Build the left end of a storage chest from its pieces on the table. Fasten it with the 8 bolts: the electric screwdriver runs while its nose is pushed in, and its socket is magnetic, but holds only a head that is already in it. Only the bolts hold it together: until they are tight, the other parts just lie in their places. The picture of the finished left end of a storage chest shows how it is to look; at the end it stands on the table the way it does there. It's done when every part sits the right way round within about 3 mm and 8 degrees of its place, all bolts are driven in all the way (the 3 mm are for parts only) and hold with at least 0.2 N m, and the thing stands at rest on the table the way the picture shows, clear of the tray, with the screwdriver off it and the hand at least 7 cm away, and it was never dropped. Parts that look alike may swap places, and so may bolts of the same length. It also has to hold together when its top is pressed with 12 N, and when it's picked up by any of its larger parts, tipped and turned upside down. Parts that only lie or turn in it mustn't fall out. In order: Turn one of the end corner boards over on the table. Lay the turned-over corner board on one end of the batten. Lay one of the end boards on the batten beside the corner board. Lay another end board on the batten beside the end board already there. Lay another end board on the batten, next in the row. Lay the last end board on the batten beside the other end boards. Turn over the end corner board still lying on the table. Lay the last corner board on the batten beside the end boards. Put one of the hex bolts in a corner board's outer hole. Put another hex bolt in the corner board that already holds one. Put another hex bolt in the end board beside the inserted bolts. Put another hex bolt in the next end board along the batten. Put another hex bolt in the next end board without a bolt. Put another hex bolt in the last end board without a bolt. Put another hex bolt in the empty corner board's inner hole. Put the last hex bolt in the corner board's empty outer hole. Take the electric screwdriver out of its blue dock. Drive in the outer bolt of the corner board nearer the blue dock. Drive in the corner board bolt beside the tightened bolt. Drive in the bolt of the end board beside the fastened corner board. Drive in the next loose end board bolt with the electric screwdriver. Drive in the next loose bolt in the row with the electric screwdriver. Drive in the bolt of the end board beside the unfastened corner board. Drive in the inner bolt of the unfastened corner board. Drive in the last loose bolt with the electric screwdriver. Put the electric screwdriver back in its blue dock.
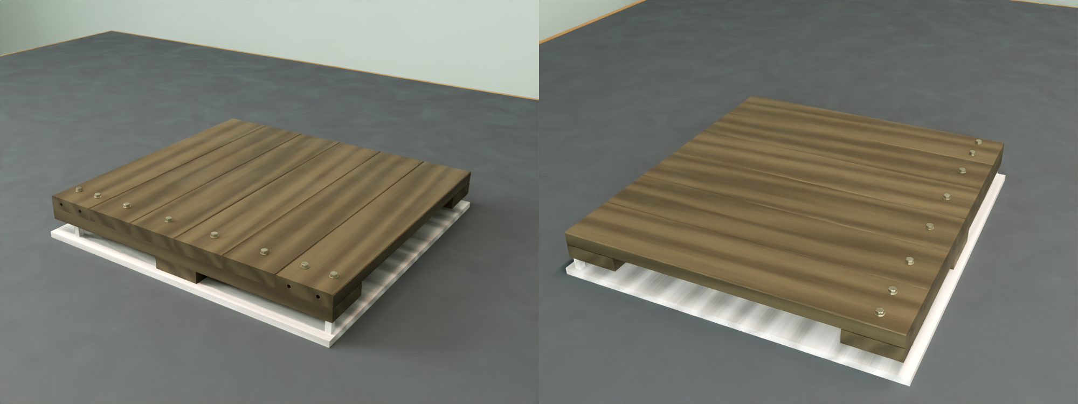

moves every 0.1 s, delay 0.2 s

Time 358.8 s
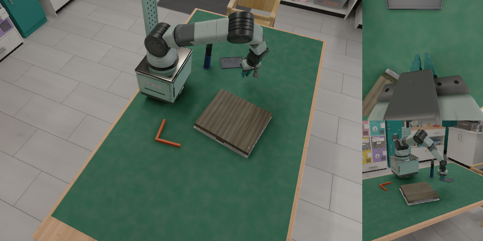C556 R592763514492596526596500529013e558648457

R504506552509496502500
R503507551509497502500
R502508548508497503500
R501507539507497503500
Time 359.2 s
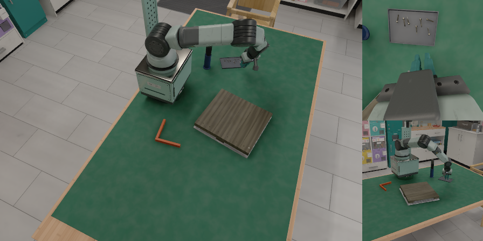C556 R594765537486592537594500535013e564660465

R500504529505498502500
R500502517503499500500
hold
hold
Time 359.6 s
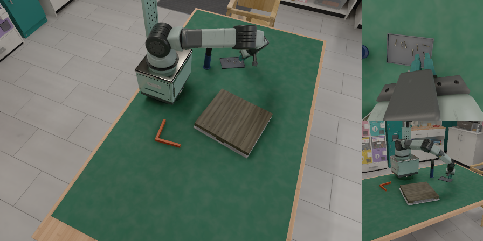C556 R594767550482588543593500538013e566668470

hold
hold
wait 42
R500500500501500501500
R500501500503500502500
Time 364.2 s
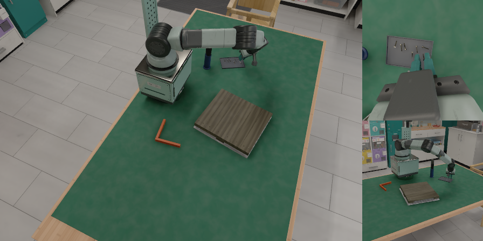C556 R594767550482588544592500538013e566668470

R500503500507500503500
R500505500511500504500
R500506500514500505500
R500507500516500506500
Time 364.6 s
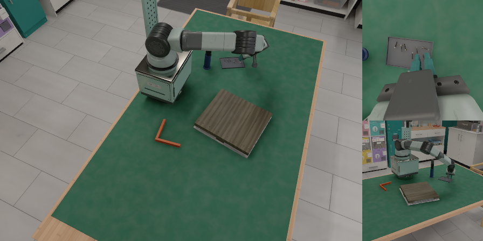C556 R594768550479583552592500538013e566675465

R500506500514500506500
R500506500512500505500
R500504500509499503500
R499505500506500503500
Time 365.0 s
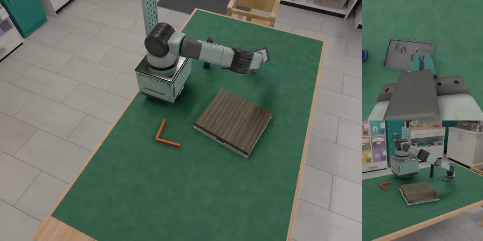C556 R594771550472568568592500538013e564691457

R500505500503500502500
R500506501
hold
R500502500
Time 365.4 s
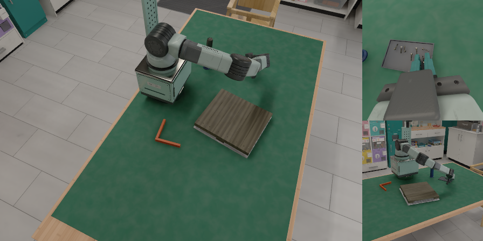C556 R594773550470564571592500539013e563696456

hold
R500501500
R500501500500500500487
hold
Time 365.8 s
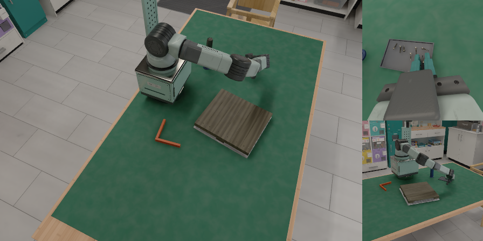C556 R594774550470564571592500539013e563697456

hold
hold
hold
hold
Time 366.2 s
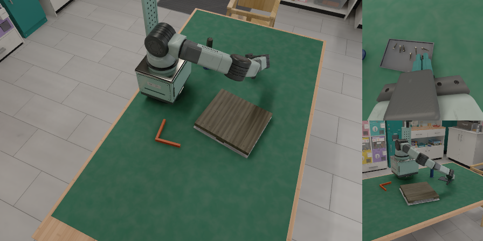C556 R594774550470564571592500539006e563697456

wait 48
R500496500
R500490500
R500480495499501499500
R499471487497501498500
R498470473494502497500e494463476
R498478459491503497500
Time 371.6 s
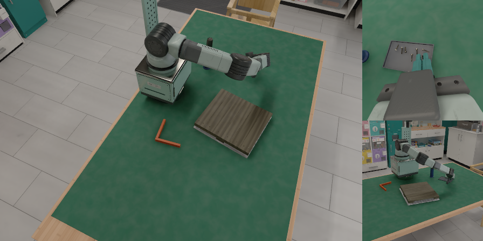C556 R594768549472565570593500538006e563689453

R498486451489504496500
R498490448487504496500
R497493447487504496500
R497494448487504496500
